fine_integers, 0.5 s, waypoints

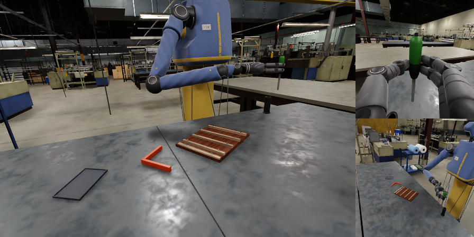R 567 231 312, 34 94 -1, 94 -34 -1, 23, tips 0 -23 176, 15 22 177, -15 22 177. Base. Camera 1408 -691 374, -91 27 -31, 30 95 -6
56737,23078,31172,-14790,-10179,-14445,2287,0,-2311,17628,1517,2208,17735,-1517,2246,17723,0,0,0

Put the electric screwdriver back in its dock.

49814,23455,28505,-14110,-10736,-13736,785,0,107,16621,1517,297,17028,-1517,320,16992,-2,23,0
